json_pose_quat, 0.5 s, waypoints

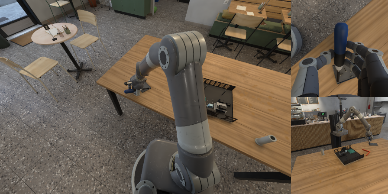R 539 379 58, 9 30 -95, 82 52 24, 25, tips 0 -24 176, 30 24 177, 0 25 177, -30 24 177. Base. Head 12 56. Camera 10 172 788, 55 12 -83, 21 -98 0
{"arm": {"position": [0.539, 0.379, 0.058], "rotation": [0.035, -0.465, -0.871, -0.156], "gripper": 0.025, "thumb": [0.000, -0.024, 0.176], "index": [0.030, 0.024, 0.177], "middle": [0.000, 0.025, 0.177], "ring": [-0.030, 0.024, 0.177]}, "base": [0.000, 0.000, 0.000], "head": [0.209, 0.977]}

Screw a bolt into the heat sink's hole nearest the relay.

{"arm": {"position": [0.543, 0.374, 0.056], "rotation": [0.039, -0.468, -0.869, -0.158], "gripper": 0.010, "thumb": [0.000, -0.001, 0.166], "index": [0.030, 0.012, 0.173], "middle": [0.000, 0.012, 0.174], "ring": [-0.030, 0.011, 0.174]}}
